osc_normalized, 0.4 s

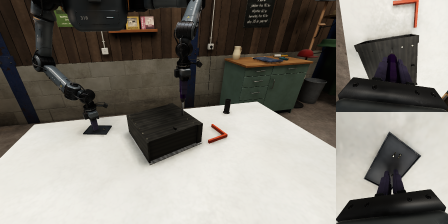R 246 -130 30, -1 -1 -100, 91 41 -1, 12. L 440 379 277, -1 0 -100, 99 -10 -1, 27. Base. Camera 1208 74 581, -85 24 -46, 28 96 -2

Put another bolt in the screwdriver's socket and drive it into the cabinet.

[-0.003, -0.002, 0.000, 0.000, 0.000, 0.000, 0.75, -0.005, -0.004, -0.004, 0.000, 0.000, 0.000, 1.00, 0.000, 0.000, 0.000]
